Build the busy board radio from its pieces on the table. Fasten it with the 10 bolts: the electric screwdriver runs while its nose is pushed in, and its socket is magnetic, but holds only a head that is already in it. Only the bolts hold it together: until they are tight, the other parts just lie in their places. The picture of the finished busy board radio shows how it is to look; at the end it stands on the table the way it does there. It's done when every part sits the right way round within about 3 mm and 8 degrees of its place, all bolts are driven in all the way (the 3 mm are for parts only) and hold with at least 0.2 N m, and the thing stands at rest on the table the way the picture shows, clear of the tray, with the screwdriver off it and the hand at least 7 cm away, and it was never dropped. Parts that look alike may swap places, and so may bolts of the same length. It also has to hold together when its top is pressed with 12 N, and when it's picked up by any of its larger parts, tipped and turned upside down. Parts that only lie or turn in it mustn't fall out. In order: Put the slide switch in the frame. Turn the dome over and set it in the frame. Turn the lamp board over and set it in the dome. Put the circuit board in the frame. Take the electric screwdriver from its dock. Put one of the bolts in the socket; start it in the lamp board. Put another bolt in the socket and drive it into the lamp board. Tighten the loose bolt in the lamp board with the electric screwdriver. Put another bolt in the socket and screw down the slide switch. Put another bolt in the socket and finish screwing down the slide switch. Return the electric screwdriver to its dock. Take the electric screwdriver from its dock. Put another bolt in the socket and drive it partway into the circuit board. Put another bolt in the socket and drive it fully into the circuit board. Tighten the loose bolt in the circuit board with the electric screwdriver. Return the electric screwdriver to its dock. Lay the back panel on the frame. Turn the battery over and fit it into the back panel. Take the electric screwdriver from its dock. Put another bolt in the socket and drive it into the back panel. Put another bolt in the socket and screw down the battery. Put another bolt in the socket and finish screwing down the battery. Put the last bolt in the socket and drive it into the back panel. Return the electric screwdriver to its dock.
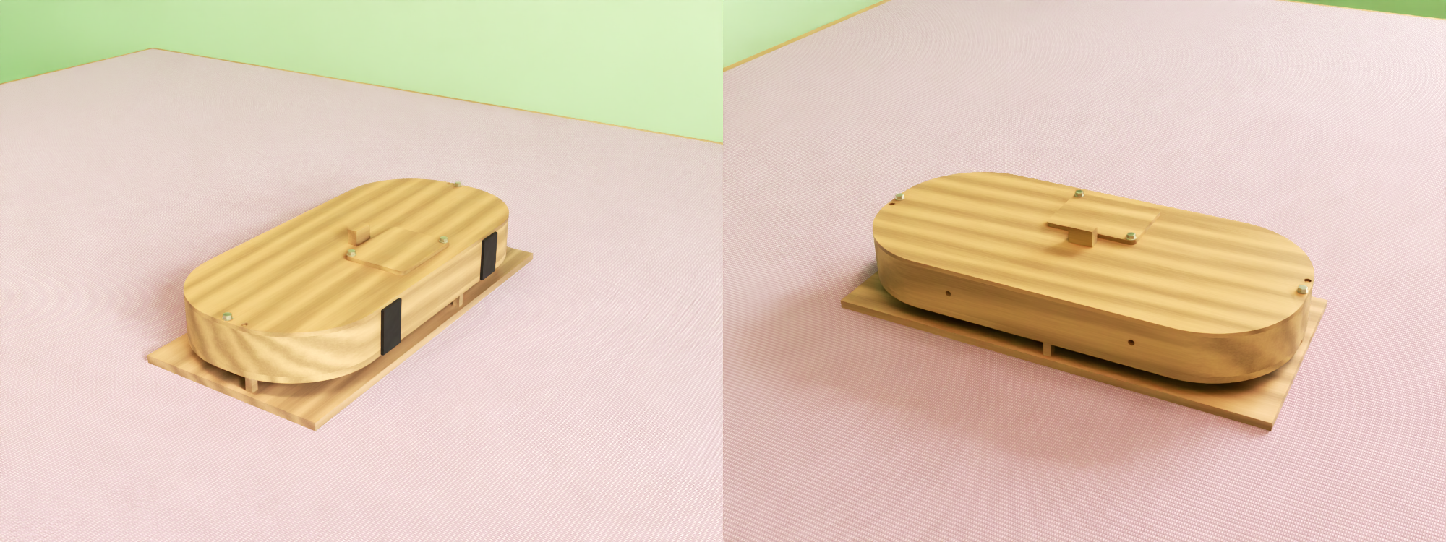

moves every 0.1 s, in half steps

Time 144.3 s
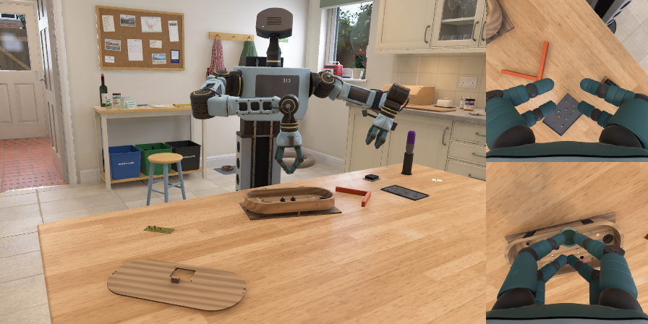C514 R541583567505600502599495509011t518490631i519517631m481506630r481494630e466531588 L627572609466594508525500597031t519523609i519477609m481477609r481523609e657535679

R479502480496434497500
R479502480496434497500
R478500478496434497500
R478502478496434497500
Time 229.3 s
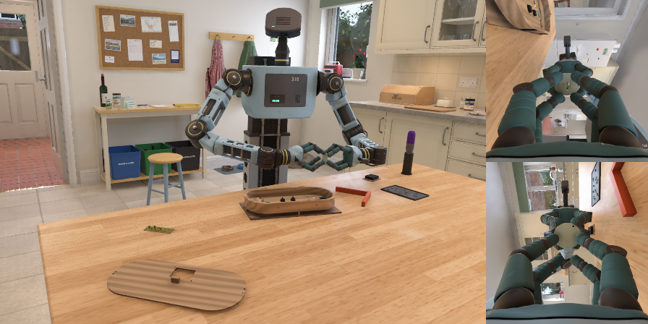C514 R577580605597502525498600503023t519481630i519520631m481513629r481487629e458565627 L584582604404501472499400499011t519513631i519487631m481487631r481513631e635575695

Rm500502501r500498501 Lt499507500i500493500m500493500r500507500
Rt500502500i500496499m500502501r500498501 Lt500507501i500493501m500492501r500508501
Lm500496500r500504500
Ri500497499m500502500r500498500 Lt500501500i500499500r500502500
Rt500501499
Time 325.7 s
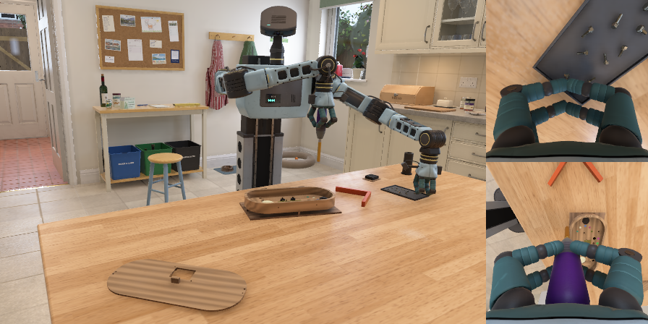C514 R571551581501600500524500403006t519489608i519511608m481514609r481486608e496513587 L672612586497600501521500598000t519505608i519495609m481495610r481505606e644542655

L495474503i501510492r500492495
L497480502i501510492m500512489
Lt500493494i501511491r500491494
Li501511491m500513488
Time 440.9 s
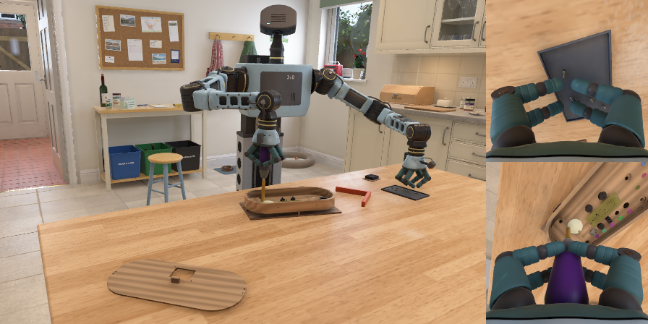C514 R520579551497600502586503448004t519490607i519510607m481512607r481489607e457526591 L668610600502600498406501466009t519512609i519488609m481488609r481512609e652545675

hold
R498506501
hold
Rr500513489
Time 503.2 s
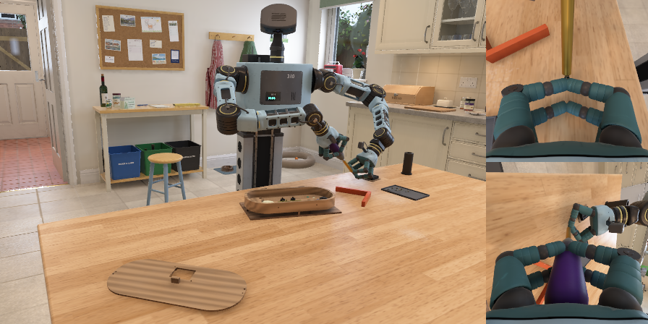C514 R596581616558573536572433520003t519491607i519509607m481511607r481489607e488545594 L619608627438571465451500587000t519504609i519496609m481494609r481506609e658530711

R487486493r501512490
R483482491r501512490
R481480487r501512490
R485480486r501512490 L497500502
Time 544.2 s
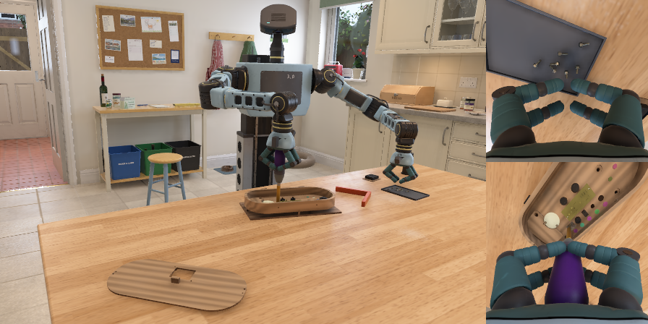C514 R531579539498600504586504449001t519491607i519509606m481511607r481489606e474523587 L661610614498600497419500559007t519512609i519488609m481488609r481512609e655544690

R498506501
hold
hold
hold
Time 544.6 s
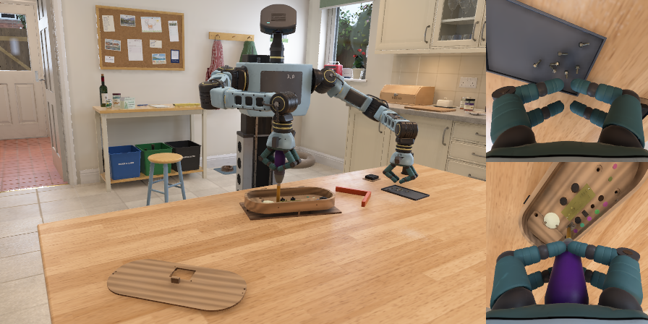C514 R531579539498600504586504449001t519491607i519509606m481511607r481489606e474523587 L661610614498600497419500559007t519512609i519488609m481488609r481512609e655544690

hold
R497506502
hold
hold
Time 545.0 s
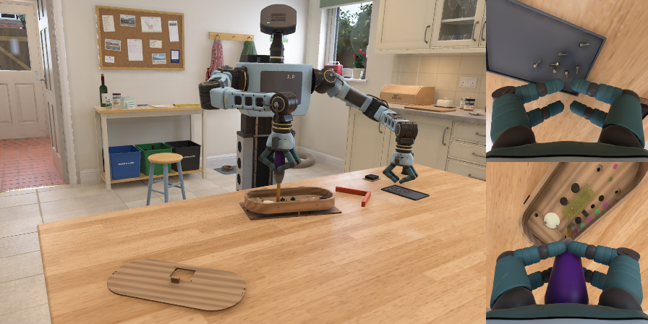C514 R531579539498600504586504449001t519491607i519509606m481511606r481489606e474523587 L661610614498600497419500559007t519512609i519488609m481488609r481512609e655544690

hold
R498506501
hold
hold
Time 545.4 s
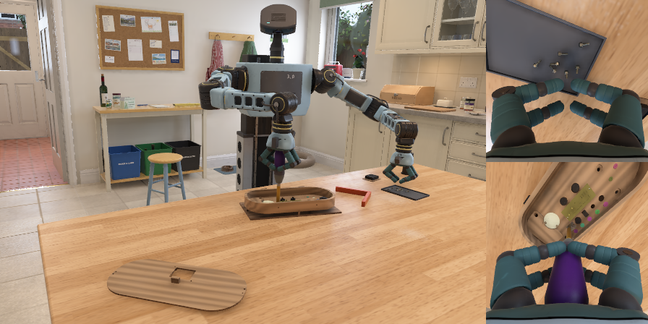C514 R531580539498600504586503449001t519491607i519509606m481511606r481489606e474523587 L661610614498600497419500559007t519512609i519488609m481488609r481512609e655544690

hold
hold
hold
hold
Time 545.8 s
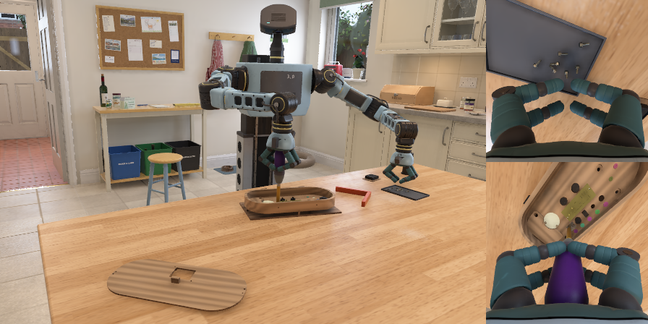C514 R531580539498600504586504449001t519491607i519509606m481511606r481489606e474523587 L661610614498600497419500559007t519512609i519488609m481488609r481512609e655544690

Re516558512
hold
hold
hold
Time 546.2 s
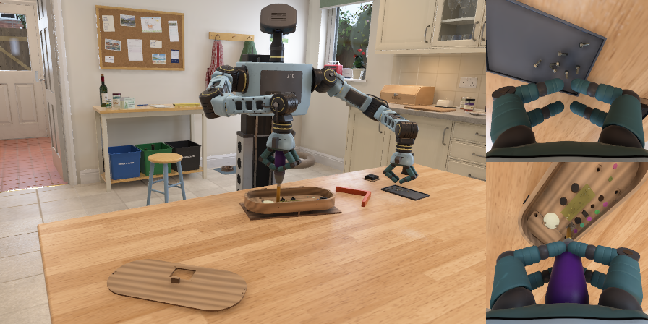C514 R531580539499600504586503449001t519492606i519509606m481511606r481489606e475530588 L661610614498600497419500559007t519512609i519488609m481488609r481512609e655543690

R497506502
hold
Rr500512490
hold
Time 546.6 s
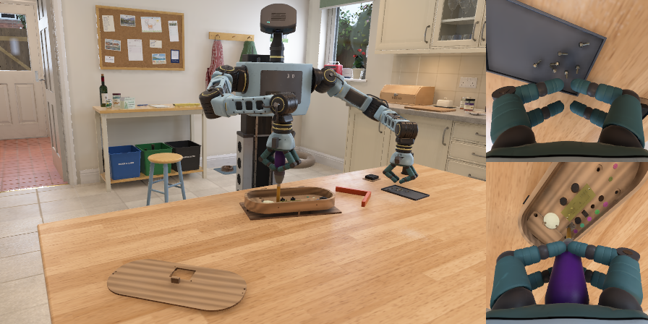C514 R531580539499600504586503449001t519492606i519509606m481511606r481489606e475530588 L661610614498600497419500559007t519512609i519488609m481488609r481512609e655543690

R497506502
hold
hold
R497506499
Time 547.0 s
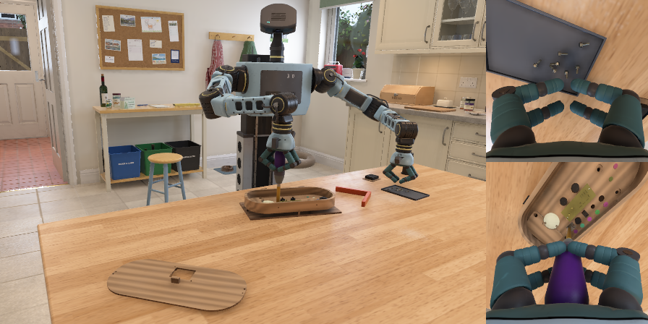C514 R531580540499600504586503449001t519492606i519509606m481511606r481489606e475530588 L661610614498600497419500559007t519512609i519488609m481488609r481512609e655543690

hold
R498506501
R497506502
hold
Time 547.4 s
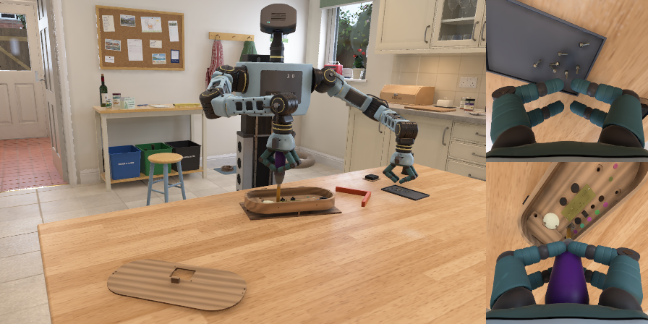C514 R531580540498600504586503449001t519492606i519509606m481511606r481489606e476530588 L661610614498600497419500559007t519512609i519488609m481488609r481512609e655543690

hold
hold
hold
R497506499
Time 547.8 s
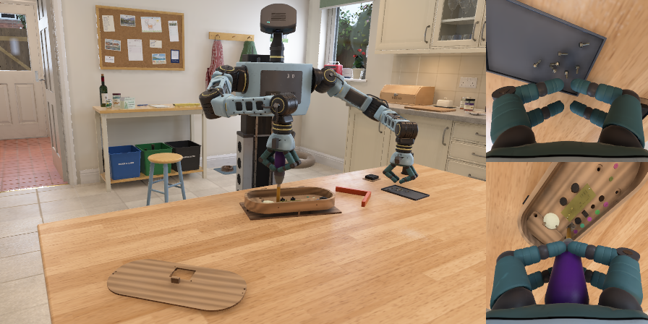C514 R531580540499600504586503449001t519492606i519509606m481511606r481489606e475530588 L661610614498600497419500559007t519512609i519488609m481488609r481512609e655543690

hold
hold
R497506502
hold
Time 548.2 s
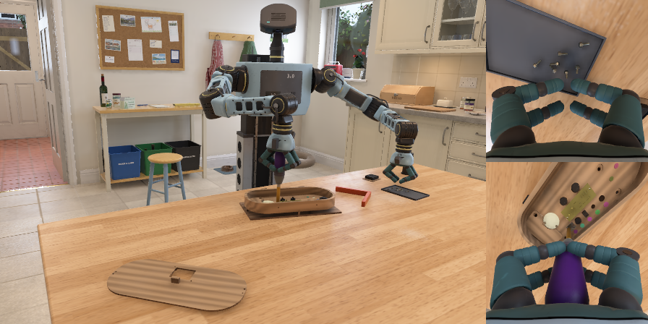C514 R531580539498600504586503449001t519491606i519508606m481511606r481489606e476530588 L661610614498600497419500559007t519512609i519488609m481488609r481512609e655543690

hold
hold
hold
Re521548513
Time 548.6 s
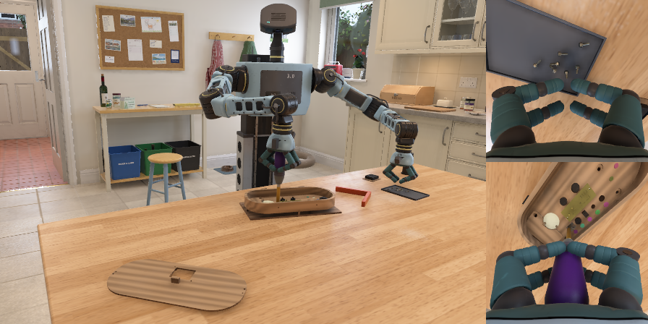C514 R531580539498600504586503449001t519491606i519508606m481511606r481489606e476531588 L661610614498600497419500559007t519512609i519488609m481488609r481512609e655543690

R497504499
R497502499
R489500501498500492500
R474502508493500479500
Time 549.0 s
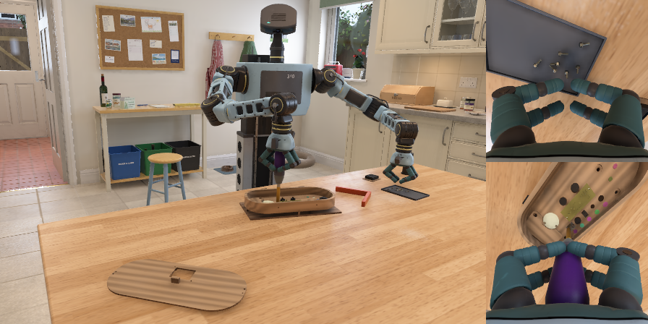C514 R530580539501600504586501449001t519491606i519508606m481511606r481489606e478536590 L661610614498600497419500559007t519512609i519488609m481488609r481512609e655543690

R459506514489500465500
R450510517487500457500
R447512516487500452500
R447516516487500452500
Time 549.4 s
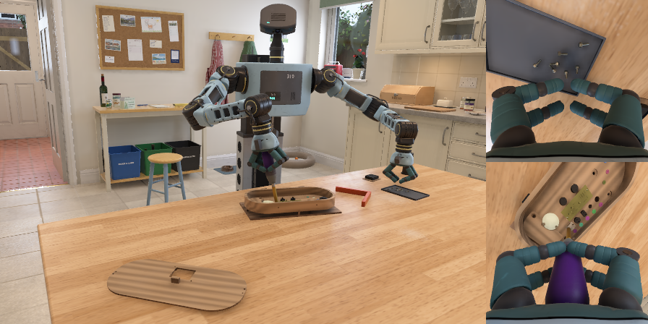C514 R523581542525597496583476450000t519491606i519508606m481511606r481489606e460542596 L661610614498600497419500559007t519512609i519488609m481488609r481512609e655543690

R447520516487500452500
R452524516487500452500
R459520514489500460500
R473510508492500474500t500507494
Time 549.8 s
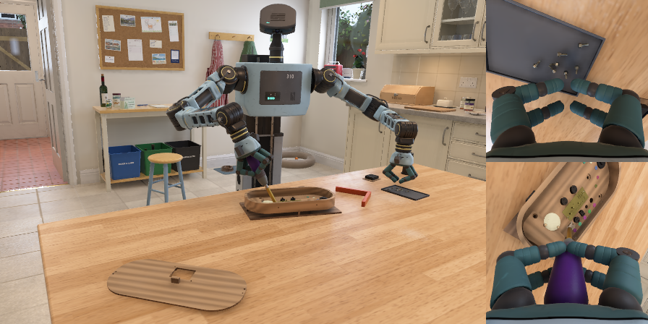C514 R516584544549586489574452453000t519492606i519508606m481511606r481489606e443545608 L661610614498600497419500559007t519512609i519488609m481488609r481512609e655543690

R484500504
R492492502
R492488502
hold
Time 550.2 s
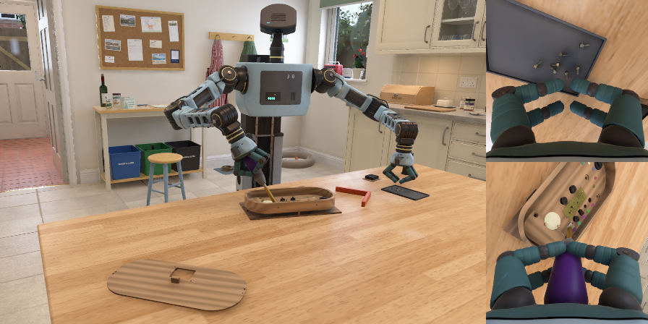C514 R514584544552585489573450453000t519492606i519508606m481511606r481489606e440544610 L661610613498600497419500559007t519512609i519488609m481488609r481512609e655543690

hold
hold
hold
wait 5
R501494502501500502500 L499504503500498500500
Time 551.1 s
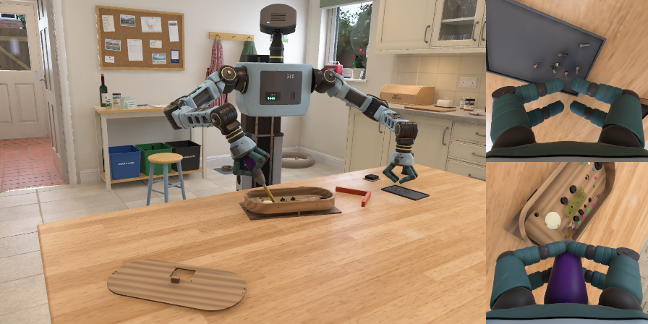C514 R514584544552585489573450453000t519492606i519508606m481511606r481489606e440544611 L661610614498600497419500559007t519512609i519488609m481488609r481512609e655543690

R504488503503500505500 L499512503
R516476500504500516500 L500522504500498500500
R528464496508500526500 L503530505500498500500
R547448490511500540500 L504530507
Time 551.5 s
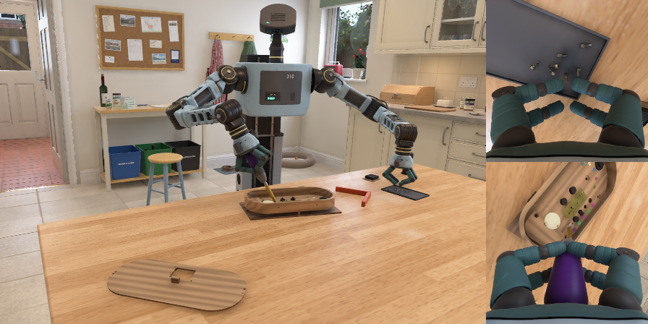C514 R516581544545589491576456452000t519492606i519508605m481511606r481489606e444543607 L661613614498600497418500558007t519512609i519488609m481488609r481512609e655545690

R561440486515500551500 L503528505
R570438490516502557500 L502522503
R576442501516504557500 L502520503
R582450520513506548500e625444446 Lr500503504
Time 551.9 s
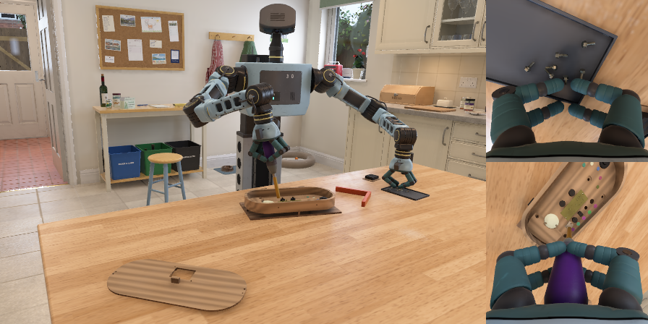C514 R526572542517599500585486449000t519492606i519508605m481511606r481489606e465538593 L661616614499600498418500557007t519512609i519489608m481488609r481509604e654546690

R585460542510508538500e597446464 Lt500497501i500503501m500504500r500501506
R586472564504512523500e562452476 Lt500496501i500504501m500505500r500500505
R585480581502516512500e537458484 Lt500496501i500504501m500505500
R586484592500518504500e525460488 Lt500496501i500504501m500505500r500500505
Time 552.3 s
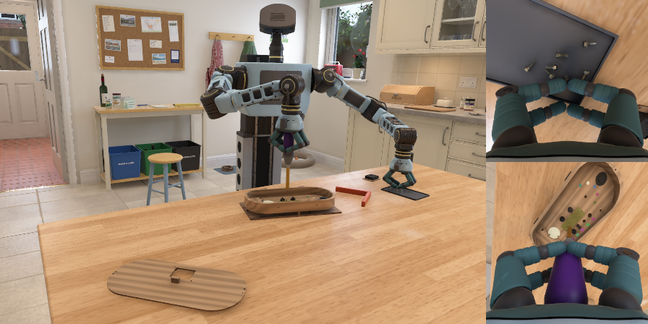C514 R540566551499600503582502443000t519492606i519508605m481511606r481489606e478529588 L661616614499600497418501557000t519508608i519492608m481492609r481507604e654546690

R586484596503518501500e532468491 Lt500496501i500504501r500500505
R583484595502518499500e536470494 L502510503
R579484596502516499500 L502508503t500502501i500499501r500500505
R580486597502516499500e550486499 Lr500499505
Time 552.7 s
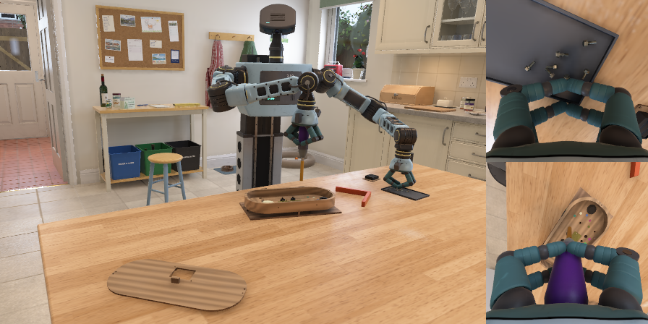C514 R554564567499600503575503434000t519492606i519508605m481511606r481489606e484524586 L661616614499600497418501557000t519505609i519495608m481494610r481506604e654546690

R584486600502518499500e558478502 L501506502
R586486603502518499500 L498504501t500500501i500501500m500502498r500502504
R586484603502518499500e571480508 L498502501t500497499i500504498m500505496r500501502
R583486603502518499500 L498502501m500506495r500500501
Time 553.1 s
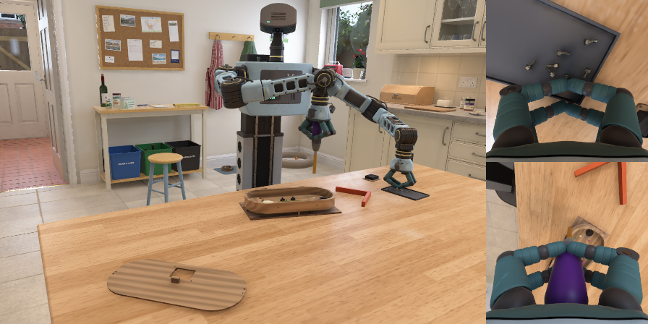C514 R569562584499600504568504427000t519492606i519508605m481511606r481489606e495521587 L662616614499600497418500557000t519506609i519495608m481493610r481505605e654545690

R580484597502518499500 L498500501m500506496
R579486596502518499500 L498498501
R580488597501518497500
R580486597501518497500 L498496501m500506496
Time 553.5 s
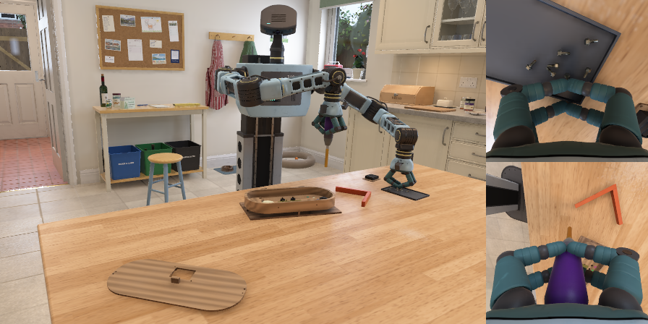C514 R583560601499600504560504420000t519492606i519508605m481511606r481489606e509520591 L662616614498600497418500557000t519505608i519495608m481494610r481505605e654546690

R582484596501518497500e586478543 L498494501t500498498i500504497m500506495
R575484589501516497500e578464545 L497488502t500497498i500505497m500507494r500498500e501490497
R566486577499514498500 L497482502m500507494r500497499
R548490560499510498500 L497476502t500496498i500506496m500508494r500496499
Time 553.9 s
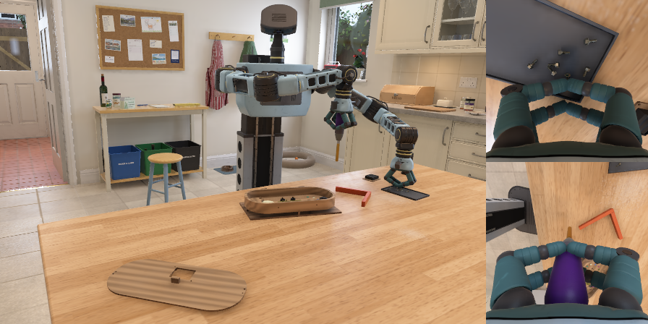C514 R597558616499600504551504414000t519492606i519508605m481511606r481489606e523515599 L662615614498600497418500557000t519505608i519495608m481495610r481506606e655545690

R531496542501508497500 L496474500t500496497i500507495m500509493r500496498
R515498523 L497474499t500495497r500495498
L496478497t500495496i500508494m500510492r500494497
L497486499t500494496i500509493m500510491
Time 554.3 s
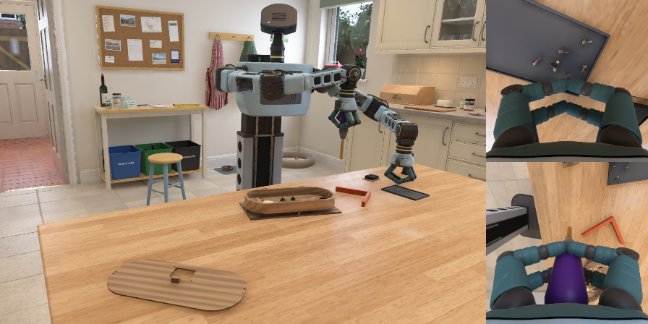C514 R602558622500600505548504413000t519492606i519508605m481511606r481489606e528515602 L661611614498600497418500557000t519505609i519495608m481495610r481505606e655543691

Lt500494495m500511490r500493496
Li500510492
Lt500493494m500512489r500492495
Li500511491
Lm500513488r500491495
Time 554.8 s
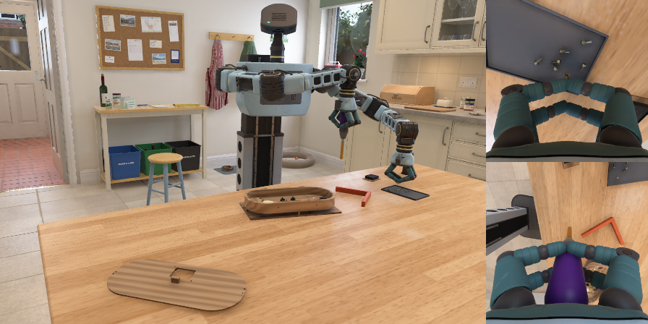C514 R602558622500600505548504413000t519492606i519508605m481511606r481489606e528515602 L662610614498600497418500557000t519505609i519495608m481496610r481505606e655543690

Lt500492494i500512490r500491494
Lt500492493i500512489m500514487
Li500513489m500514486r500490493
R497496502 Lt500491493m500515486
Lt500491492i500514488m500515485r500489492
hold
hold
hold
R497498502
hold
hold
hold
hold
hold
hold
hold
hold
hold
hold
Li500514487
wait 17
R497496502500498500500 L497498504
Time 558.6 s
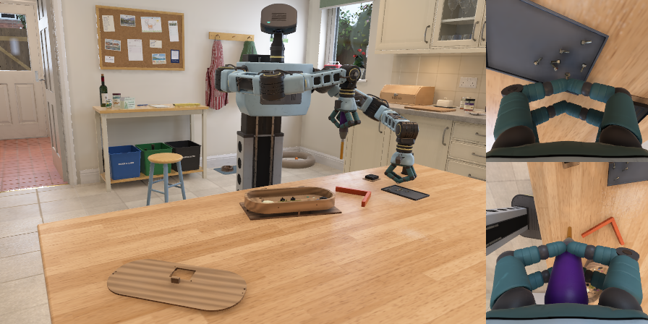C514 R602558622500600505548504413000t519492606i519508605m481511606r481489606e528515602 L662610614498600497418500557000t519505609i519496609m481496610r481505606e655543690

R496498500501496497500 L494498506498500501500
R494500497502490495500 L491496508497502504500
R493502495503482489500 L486496508497504506500
R488506491504474486500 L479496507494506510500
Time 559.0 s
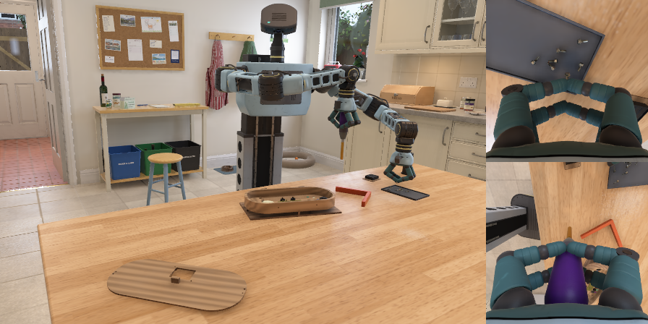C514 R601558621503600506553504415000t519492606i519508605m481511606r481489606e526516601 L661610615497600496419499558000t519505609i519496609m481496610r481505606e656542692

R483510491505464481500 L471496509492510514500
R477514488506454474500e445524464 L461496513488512516500
R475516484505446468500 L454496517486514519500
R473520481504440463500 L447498520485516522500
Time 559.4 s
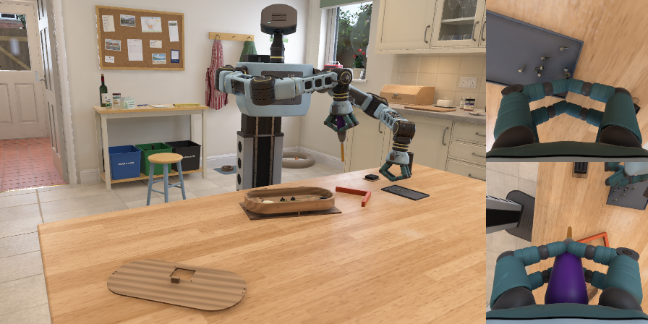C514 R599561619515598511572497431000t519492606i519508605m481511606r481489606e517520595 L655610616488599491423496563000t519505609i519496608m481496610r481505606e657541696

R476520481503436460500 L446498521483516523500
R476522481500434459500 L444498522481516524500
R476522481496436456500 L443500521481516524500
R471524482493436456500 L440498520480516525500
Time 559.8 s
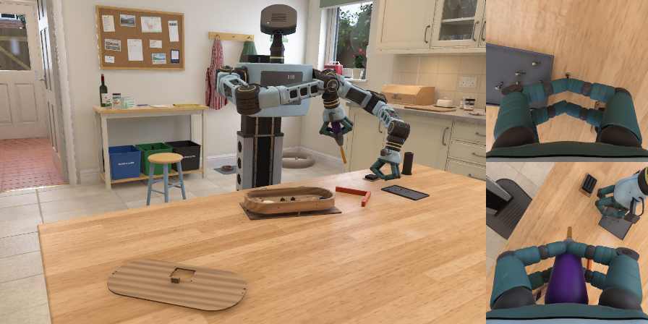C514 R595565616532592520590476463000t519492606i519508605m481511606r481489606e504528590 L645610620473595482430493571000t519505609i519496608m481496610r481505606e658537703

R469524481490438453500 L439498518480516525500
R471524482487442452500e417542499 L440496520480516525500
R477524483488448454500 L440496520479516523500
R483526486488456458500 L442494519478516522500
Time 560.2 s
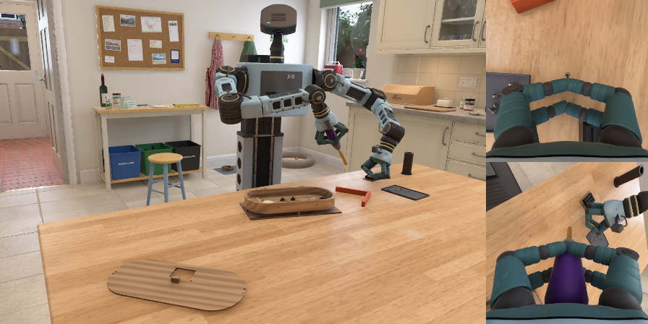C514 R591569612547584528588453494000t519492606i519507605m481510606r481489606e489535590 L636609622460588476437493577000t519505609i519496608m481496610r481505606e658533708

R489526492489462467500 L444496518478516522500
R495522496489470472500 L446496519480514521500
R500518500491478480500 L450496517481512520500
R503516501494488485500 L455496514482510517500t500493495i500511491m500512489r500492495
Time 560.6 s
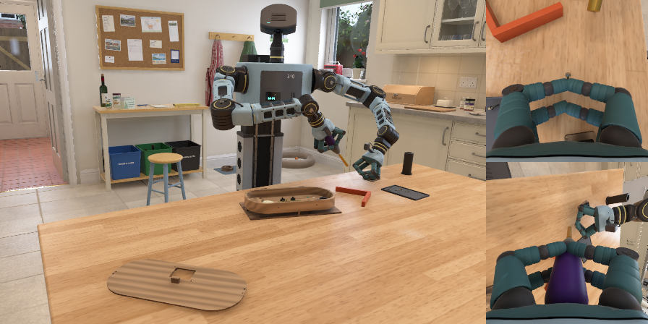C514 R590573611556576534576437516000t519492606i519507605m481510606r481489606e484541592 L626609625447579469445496583000t519505608i519496608m481496610r481505606e658531711

R503512505498494492500 L460496511485508513500t500495496i500508493m500510491r500494497
R506510506 L468498509487506510500t500496497i500506495m500508493r500496498
R506506506 L480498505492504507500t500498499i500503498m500505496r500499501
R505504504 L486498503496504505500
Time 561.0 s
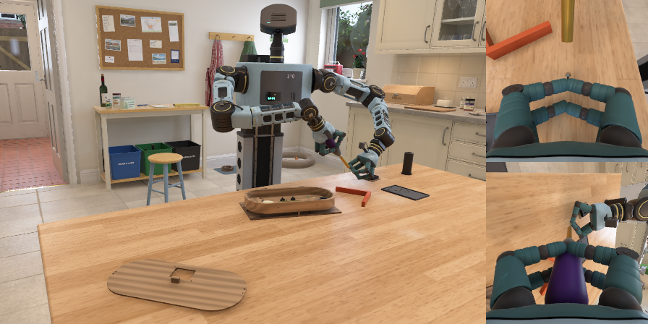C514 R591576611558573535572433520000t519492606i519507605m481510606r481489606e484543592 L620608626440572465449500586000t519505608i519496608m481495611r481505606e657531712

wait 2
Lt500497498i500504497m500506494r500497499
Li500505497m500507494
Lt500496497i500505496m500508493r500496498
Li500506496
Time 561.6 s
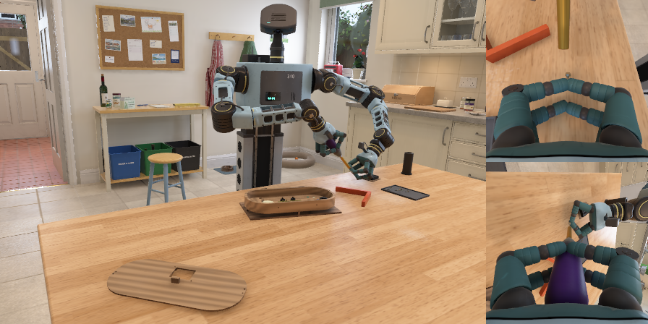C514 R592576612558573535572433520000t519492606i519507605m481510606r481489606e484543593 L619608626438570465450500587000t519505609i519496609m481495611r481506607e657532712

Li500506495m500509492r500495498
Lt500495496i500507494r500495497
Lm500510491r500494497
R497498504 Lt500494496i500508494
R501502506 Lt500494495i500509493m500511490r500493496
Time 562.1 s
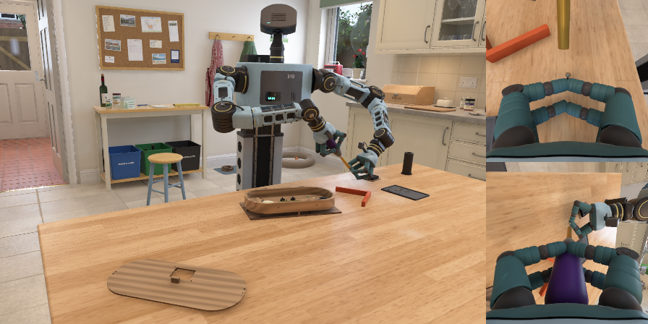C514 R592576612558573535572433520000t519492606i519507605m481510606r481489606e484543593 L619608626438570465450500587000t519505609i519496609m481495611r481505606e657532712

R505506509 Lt500495497i500507495m500509492r500495498
R510512513 Lt500497498i500504497m500505495r500498500
R513516515
R512516516 Li500503498
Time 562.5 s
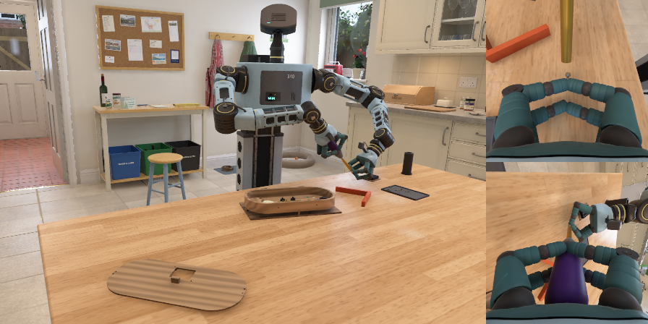C514 R594579614558573535572433520000t519492606i519507605m481510606r481489606e486544593 L619608626438570465450500587000t519505609i519496609m481495611r481505607e657532712

R508514514 Lm500506495
R503508510 Li500504497m500507494
R501504506 Li500505497r500497499
Lt500496497i500505496m500508493r500496498
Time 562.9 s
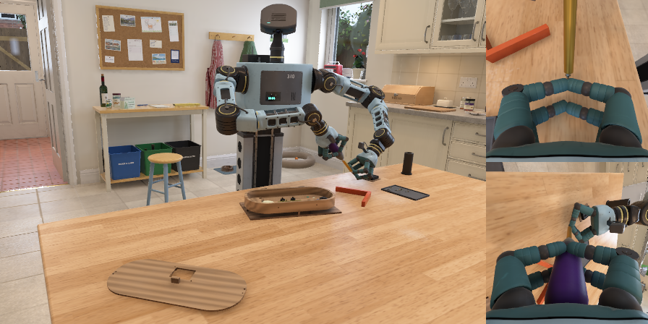C514 R596581615558573535572433520000t519492606i519507605m481510606r481489606e488545594 L619608626438570465450500587000t519505609i519496609m481495611r481505607e657532712

R501500502493492495500 Li500506496
R500500500471468484500 Li500507495m500509492r500495497
R500500500450444473500 Lt500495496i500507494
R498498501439430465500 Li500508494m500510491r500494497
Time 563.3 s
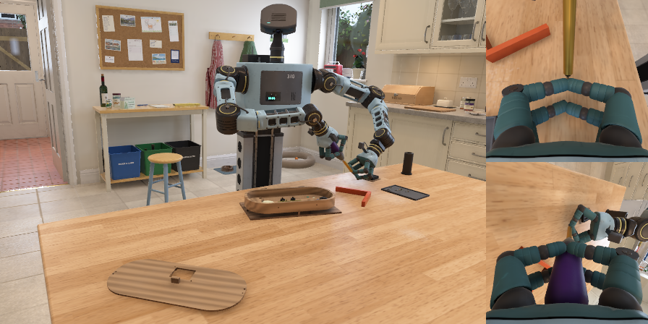C514 R596581615559574534558433546000t519492606i519507605m481510606r481489606e488545594 L619608626438570465450500587000t519505609i519496609m481495611r481505606e657532712

R498498501444436470500
R498498501463458479500 Lt500494495i500509493m500511490r500494496
R500498500491490496500 Lr500493496
R498498501529534516500e504498500 Li500510492m500512489
